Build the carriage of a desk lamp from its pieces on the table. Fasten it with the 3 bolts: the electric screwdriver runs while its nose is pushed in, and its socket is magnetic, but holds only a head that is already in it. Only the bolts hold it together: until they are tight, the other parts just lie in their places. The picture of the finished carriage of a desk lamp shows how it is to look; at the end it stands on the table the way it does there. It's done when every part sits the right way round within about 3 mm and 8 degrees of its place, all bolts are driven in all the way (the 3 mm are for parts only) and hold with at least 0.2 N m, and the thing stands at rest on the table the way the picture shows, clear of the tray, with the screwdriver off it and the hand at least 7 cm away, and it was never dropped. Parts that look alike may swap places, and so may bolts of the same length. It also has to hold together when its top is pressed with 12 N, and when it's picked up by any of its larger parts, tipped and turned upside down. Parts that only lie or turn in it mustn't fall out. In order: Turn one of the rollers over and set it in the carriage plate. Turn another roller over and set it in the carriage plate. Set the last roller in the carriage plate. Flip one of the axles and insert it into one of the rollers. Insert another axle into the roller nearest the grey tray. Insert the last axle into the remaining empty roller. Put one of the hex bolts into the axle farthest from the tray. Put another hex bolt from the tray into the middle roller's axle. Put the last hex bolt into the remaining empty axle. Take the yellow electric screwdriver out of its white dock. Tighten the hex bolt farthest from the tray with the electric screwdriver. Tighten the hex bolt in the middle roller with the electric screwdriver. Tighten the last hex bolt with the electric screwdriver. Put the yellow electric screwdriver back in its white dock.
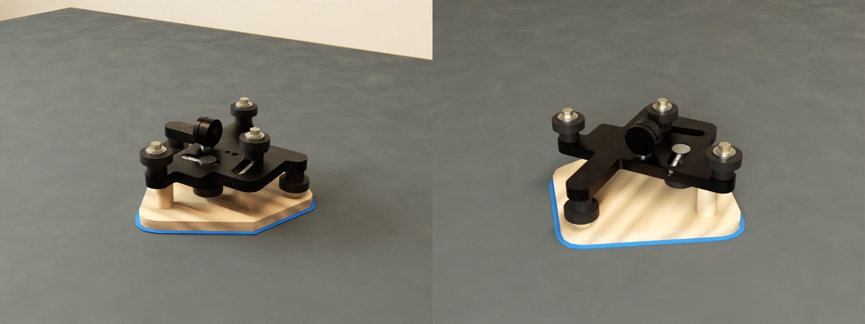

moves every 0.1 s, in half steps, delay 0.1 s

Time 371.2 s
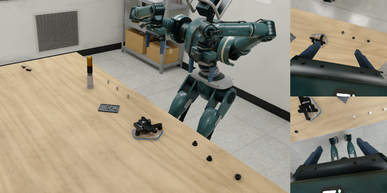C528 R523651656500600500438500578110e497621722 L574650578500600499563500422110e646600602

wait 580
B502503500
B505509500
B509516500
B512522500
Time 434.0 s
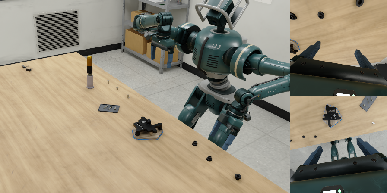C528 R531651611500600500438500578110e504621676 L591699520458588478518484403110e682630553

L432500516455546538500
L428474512451544538500
L427456515445546537500
L427442520440546535500
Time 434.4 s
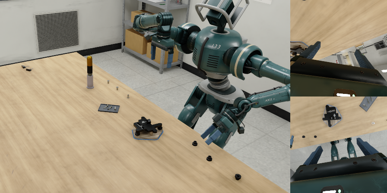C528 R531651611500600500438500578110e504621676 L577698524429564472494454411110e687643554

L430432527437546535500e498544501
Re500500500 L436428540437550535500
L432410561426558539500
L436414587422562537500
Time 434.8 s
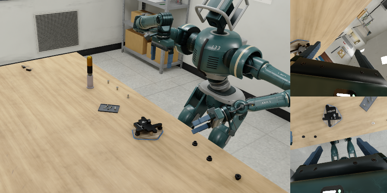C528 R531650611500600500438500578110e504622676 L564685530408532478485419443110e687651554

L454450600431560529500
L465454607432560526500
L477470621429562526500
L489488625432562524500e474522488
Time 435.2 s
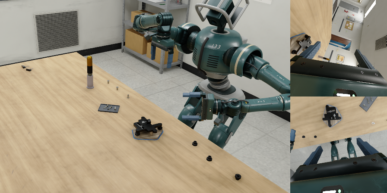C528 R531651611500600500438500578110e504621676 L555674552401508513492400499110e683658553

L500506625433562521500
L510520621431564517500
L521538612431564515500
L529554600434564511500e465508486
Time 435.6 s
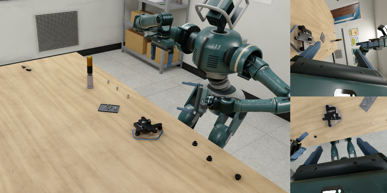C528 R531651611500600500438500578110e504621676 L556676578415510552517413545110e677663551

L538566583434562508500
L541574566432560505500
L545582545433558502500e464500485
L544582525434556501500
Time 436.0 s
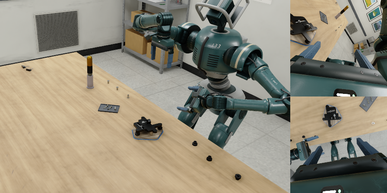C528 R531651611500600500438500578110e504620676 L564690594443537573548443567110e670664548

L542578502438552499500e465494486
L539574487440548495500
L537566472442542494500e466488488
L532558461444540493500
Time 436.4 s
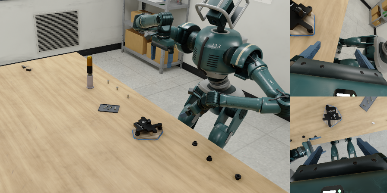C528 R531651611500600500438500578110e504620676 L572706594470570565572472563110e663663545

L527548452445536492500
L523540446450532491500e471486492
L519530443453528492500
L515522441457524492500
